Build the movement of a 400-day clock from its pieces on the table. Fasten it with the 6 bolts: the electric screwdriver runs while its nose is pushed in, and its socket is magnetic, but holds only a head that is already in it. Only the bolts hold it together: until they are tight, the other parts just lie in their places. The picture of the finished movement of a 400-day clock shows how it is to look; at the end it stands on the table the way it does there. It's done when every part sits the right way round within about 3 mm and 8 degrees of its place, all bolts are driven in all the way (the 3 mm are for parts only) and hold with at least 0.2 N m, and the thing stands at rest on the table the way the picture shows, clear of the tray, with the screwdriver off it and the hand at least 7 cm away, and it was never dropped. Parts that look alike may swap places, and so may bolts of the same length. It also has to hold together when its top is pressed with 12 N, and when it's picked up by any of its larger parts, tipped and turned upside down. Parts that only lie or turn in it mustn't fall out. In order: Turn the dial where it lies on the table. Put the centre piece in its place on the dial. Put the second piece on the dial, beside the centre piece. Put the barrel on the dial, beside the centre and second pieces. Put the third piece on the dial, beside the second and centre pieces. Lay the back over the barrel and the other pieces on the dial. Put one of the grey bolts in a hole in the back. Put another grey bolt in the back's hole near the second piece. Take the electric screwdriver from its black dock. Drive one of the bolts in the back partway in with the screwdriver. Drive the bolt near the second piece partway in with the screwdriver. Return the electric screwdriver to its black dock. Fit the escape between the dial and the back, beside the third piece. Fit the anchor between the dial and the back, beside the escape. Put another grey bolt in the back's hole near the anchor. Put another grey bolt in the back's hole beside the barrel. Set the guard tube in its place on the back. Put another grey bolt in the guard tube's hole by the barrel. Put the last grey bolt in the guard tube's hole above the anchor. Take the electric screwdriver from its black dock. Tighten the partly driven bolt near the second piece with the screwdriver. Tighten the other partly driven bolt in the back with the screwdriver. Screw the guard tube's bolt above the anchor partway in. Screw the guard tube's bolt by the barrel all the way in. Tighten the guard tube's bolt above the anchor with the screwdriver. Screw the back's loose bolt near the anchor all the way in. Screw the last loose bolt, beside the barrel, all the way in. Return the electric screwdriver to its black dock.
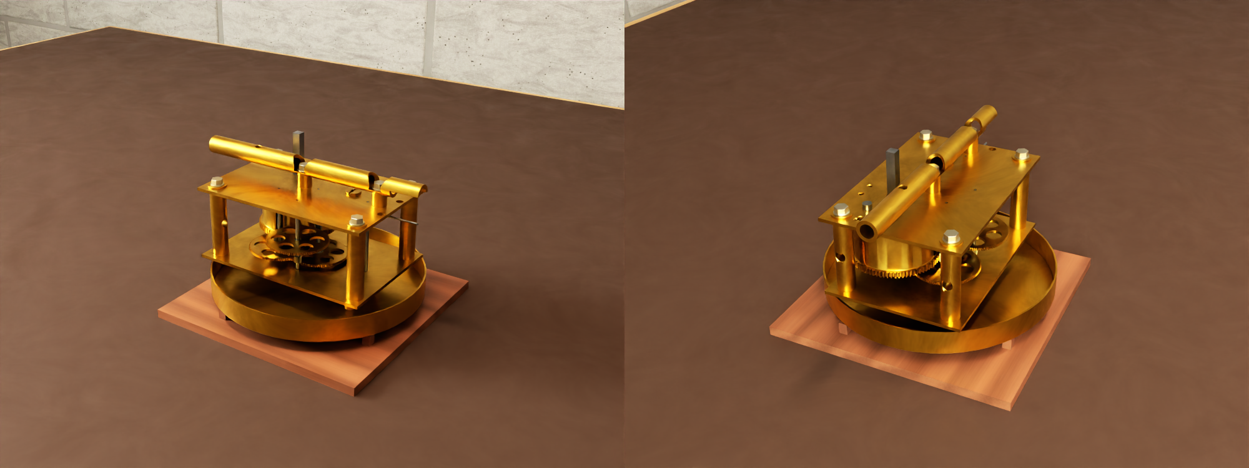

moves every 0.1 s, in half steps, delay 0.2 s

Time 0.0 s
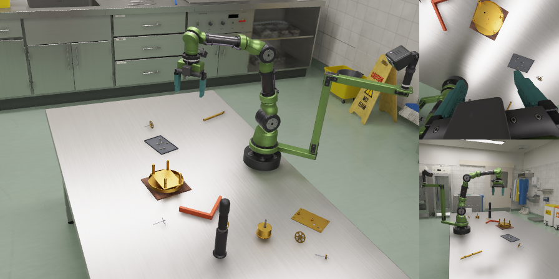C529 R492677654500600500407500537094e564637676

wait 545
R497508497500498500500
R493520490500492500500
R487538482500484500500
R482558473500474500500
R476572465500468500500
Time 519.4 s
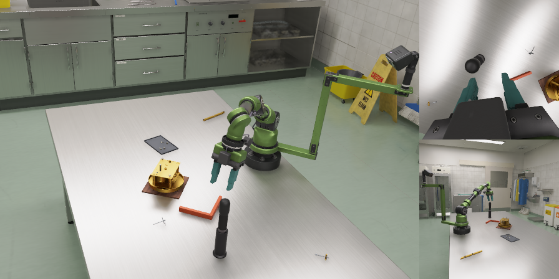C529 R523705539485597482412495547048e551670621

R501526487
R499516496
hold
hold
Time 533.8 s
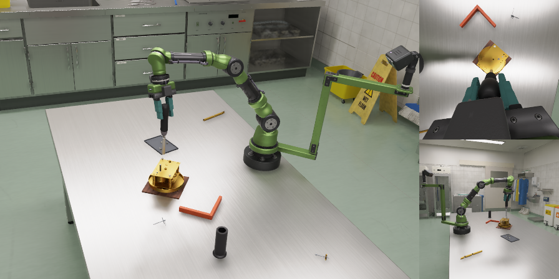C529 R470693632517596478422500438036e532651670

R499528507500498500500
R499516501
hold
R500498500
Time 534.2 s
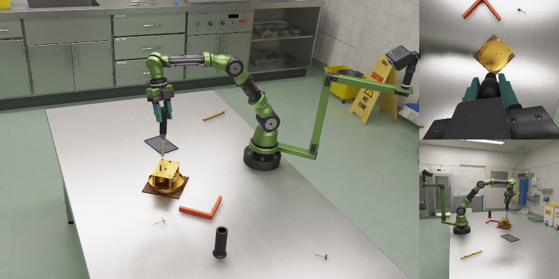C529 R469700637519596478425500434036e533651670

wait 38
R500500500
R500502500
R500504500
R500504497
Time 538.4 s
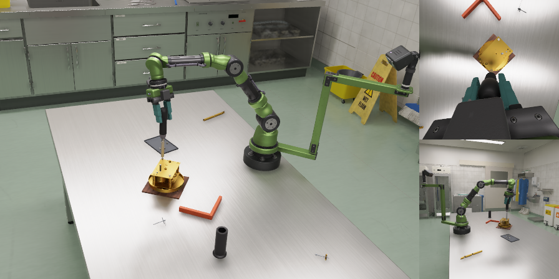C529 R469700637518596479425500434036e532651670

hold
hold
hold
hold
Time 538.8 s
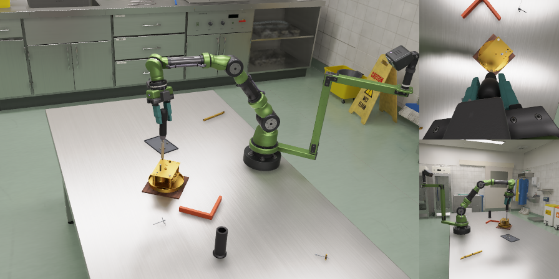C529 R469701636519596479425500434036e532651670

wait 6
R500500500
R499502501
R499502501500508500500
R499502499500522500500
R499500499500530500500
R500502500499532499500
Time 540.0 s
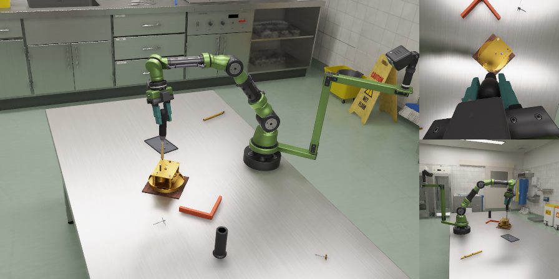C529 R468702636518596478423500436036e533651670

R499502499499532499500
R499502499500532500500
R499502499500534500500
R499502499500534500500
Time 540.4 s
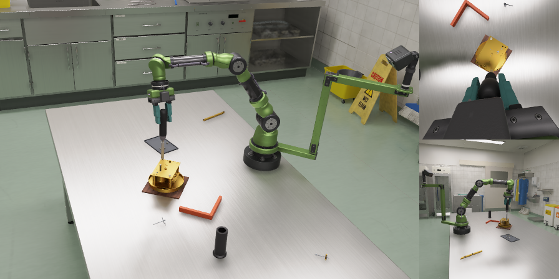C529 R468702636513596474410500456036e536649670

R499500499500532500500
R497500500500532500500
R497500500499532501500
R496500499499532501500
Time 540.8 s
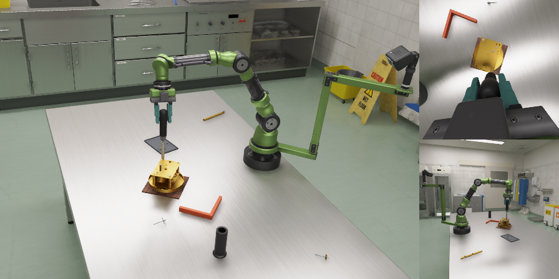C529 R468702636506596472402500480036e540646670

R496500499500532500500
R497502500501532501500
R497502500499524501500
hold
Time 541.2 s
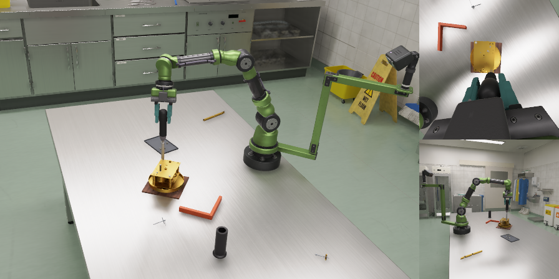C529 R467702636499596471400501505036e543645670

hold
hold
hold
hold
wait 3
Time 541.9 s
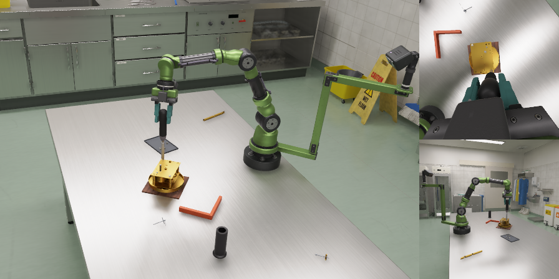C529 R467702636496596471401501516036e545644670

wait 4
R499502501
R499500501500494503500
R499500501500482503500
R499500501499474501500
R500500500500472500500
R500500497501472501500
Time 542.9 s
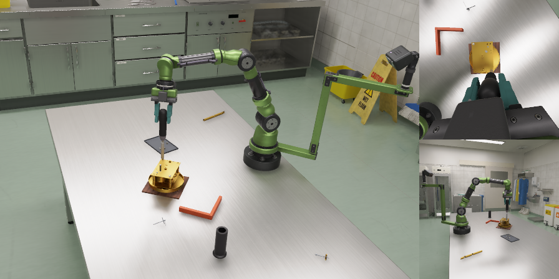C529 R467702636498596471400500507036e544644670

R500500497500472503500
R501500499499470501500
R501500499499470501500
R503500500499472501500
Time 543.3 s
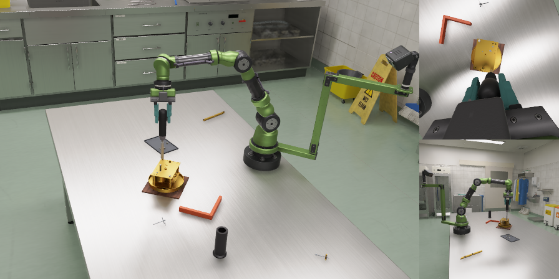C529 R467702636504596472401500486036e541646670

R503502500500472500500
R504502501499472499500
R504502501499472499500
R504502501500472500500
